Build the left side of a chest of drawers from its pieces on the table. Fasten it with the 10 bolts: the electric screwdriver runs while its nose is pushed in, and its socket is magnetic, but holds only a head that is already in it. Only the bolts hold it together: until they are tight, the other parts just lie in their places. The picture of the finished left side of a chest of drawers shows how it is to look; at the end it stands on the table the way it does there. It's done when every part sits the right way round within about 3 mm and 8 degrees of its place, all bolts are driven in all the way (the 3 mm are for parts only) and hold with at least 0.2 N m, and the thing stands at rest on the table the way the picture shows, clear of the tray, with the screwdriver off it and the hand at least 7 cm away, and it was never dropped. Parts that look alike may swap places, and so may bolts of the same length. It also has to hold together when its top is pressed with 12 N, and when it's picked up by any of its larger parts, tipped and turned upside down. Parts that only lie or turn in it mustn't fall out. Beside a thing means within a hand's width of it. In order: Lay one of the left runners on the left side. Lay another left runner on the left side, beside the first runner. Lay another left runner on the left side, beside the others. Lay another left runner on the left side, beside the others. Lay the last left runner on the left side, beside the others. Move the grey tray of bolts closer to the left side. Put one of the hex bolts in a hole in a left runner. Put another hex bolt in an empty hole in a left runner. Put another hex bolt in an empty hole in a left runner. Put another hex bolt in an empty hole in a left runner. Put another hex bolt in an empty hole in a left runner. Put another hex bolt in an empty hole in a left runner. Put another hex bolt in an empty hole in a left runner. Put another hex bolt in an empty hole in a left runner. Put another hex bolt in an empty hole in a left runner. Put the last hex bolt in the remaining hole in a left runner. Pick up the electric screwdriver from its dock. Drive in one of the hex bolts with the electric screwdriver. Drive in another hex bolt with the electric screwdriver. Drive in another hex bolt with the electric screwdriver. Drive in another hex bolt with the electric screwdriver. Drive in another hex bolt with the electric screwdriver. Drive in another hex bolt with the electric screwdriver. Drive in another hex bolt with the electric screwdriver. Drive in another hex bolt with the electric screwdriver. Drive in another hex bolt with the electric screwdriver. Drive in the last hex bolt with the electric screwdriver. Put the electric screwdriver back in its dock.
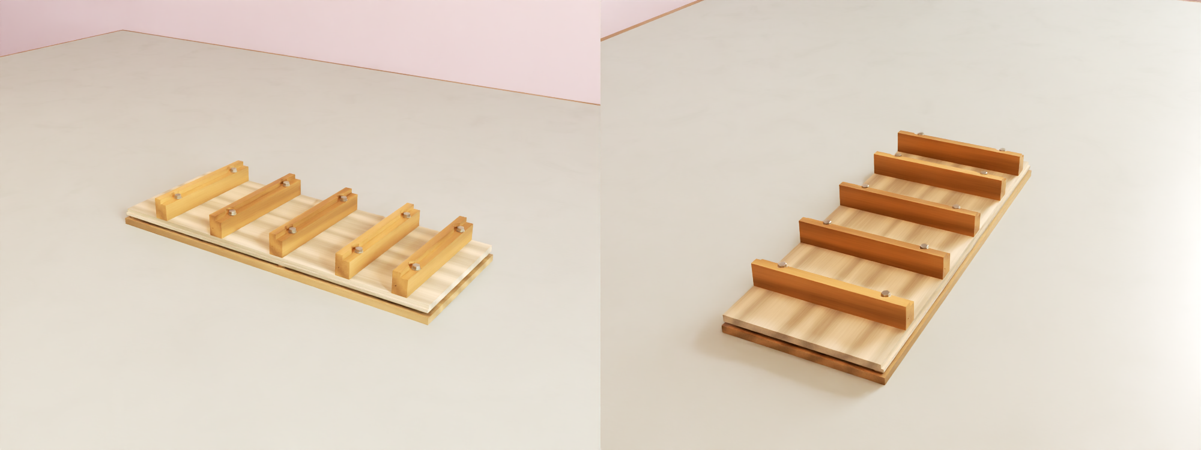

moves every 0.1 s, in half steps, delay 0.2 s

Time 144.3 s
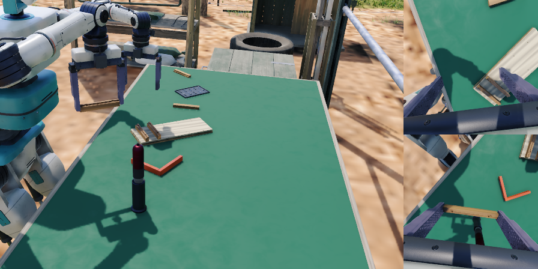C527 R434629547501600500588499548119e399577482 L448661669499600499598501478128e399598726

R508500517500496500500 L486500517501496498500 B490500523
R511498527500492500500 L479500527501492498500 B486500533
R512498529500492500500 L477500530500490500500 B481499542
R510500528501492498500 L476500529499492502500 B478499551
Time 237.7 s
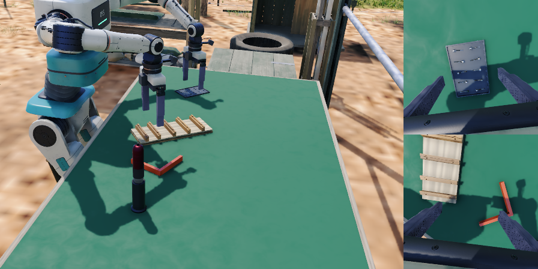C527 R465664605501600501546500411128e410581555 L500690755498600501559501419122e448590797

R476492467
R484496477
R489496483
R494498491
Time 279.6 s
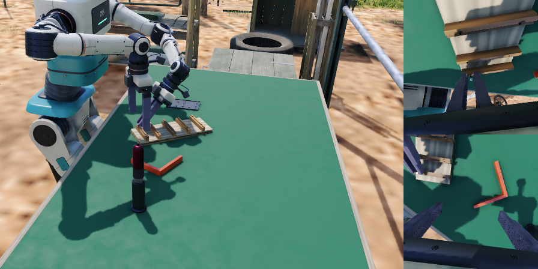C527 R456661592500600500546500411128e396584549 L450691641443577471546500411020e463623730

L499486502
L503470502501498498500e510476507
L507456504503496495500
L512456518507492490500
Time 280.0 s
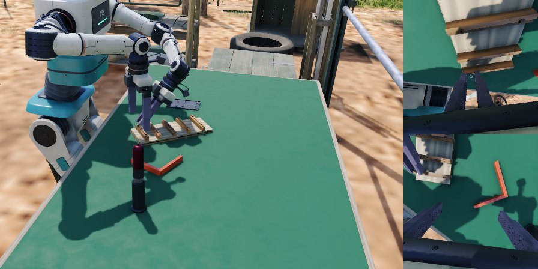C527 R456661592500600500546500411128e396584549 L450689641443577471546500411018e463623731

L523466534511484483500
L529480546513480480500
L528492552514480478500
L530500552517480478500
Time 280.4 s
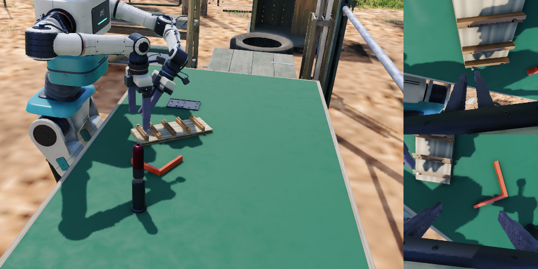C527 R456661592500600500546500411128e396584549 L453681645452583472552501415018e467614737

L532504553519480479500e507456529
L533506551519480479500
L530506552521480480500
L529504553521480480500
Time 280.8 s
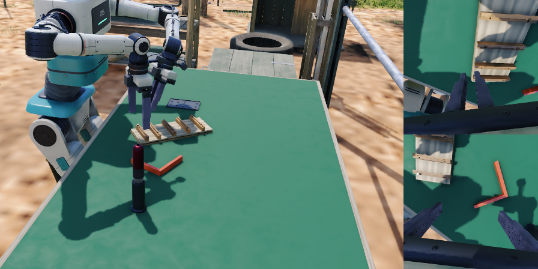C527 R456661592500600500546500411128e396584550 L460680657472593477565501424018e469605746

L528504555522480481500
L528504555524480482500
L529504553524480482500e500468493
L528504552524480482500
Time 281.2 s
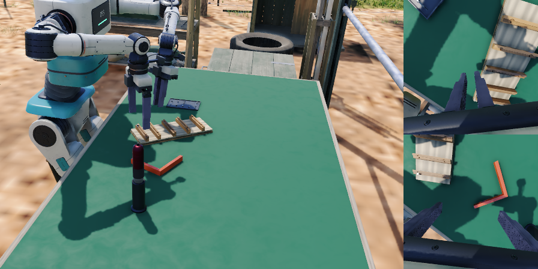C527 R456661592500600500546500411128e395585549 L467681669489599489577501436018e469598750

L528504555524478485500
L527504557526478486500
L527504554526480486500
L524502554527480489500
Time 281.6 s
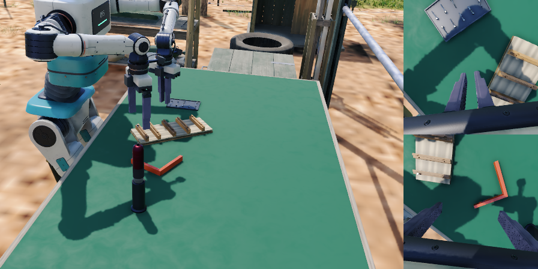C527 R456661592500600500546500411128e395585549 L473682681503600506586501450018e469592748

L523500556527480489500
L523502556527480489500e501492477
Re500494500 L523504556528478490500
L519512551527480492500e499506473
